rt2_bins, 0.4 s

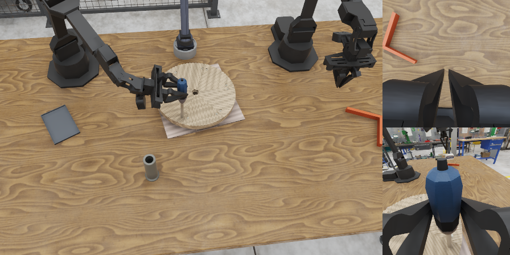R 375 -43 948, 4 94 -34, 100 -4 0, 31. L 400 469 957, 10 0 -100, -1 -100 -1, 6. Camera 1031 -111 1744, -54 8 -84, 11 99 2

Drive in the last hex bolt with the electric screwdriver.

0 127 128 130 128 127 128 173 128 128 128 128 128 128 231
